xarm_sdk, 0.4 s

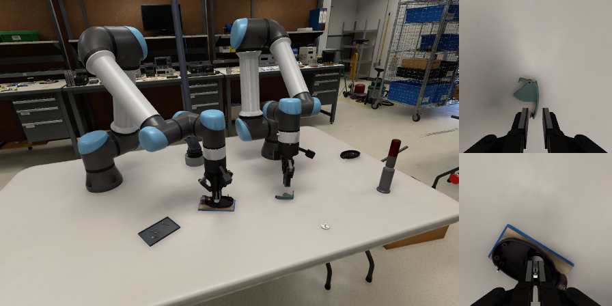R 406 12 72, -2 -1 -100, 20 -98 0, 5. L 428 280 83, 13 -5 -99, 94 -32 14, 18. Camera 1144 -149 581, -87 25 -43, 29 95 -4
right.set_servo_cartesian([406.1, 11.7, 72.1, 179.8, 1.2, 11.7])
right.set_gripper_position(46)
left.set_servo_cartesian([428.3, 280.0, 82.7, 171.9, 0.2, 71.4])
left.set_gripper_position(176)

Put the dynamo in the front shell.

right.set_servo_cartesian([405.8, 11.9, 65.4, 179.8, 1.2, 11.8])
right.set_gripper_position(0)
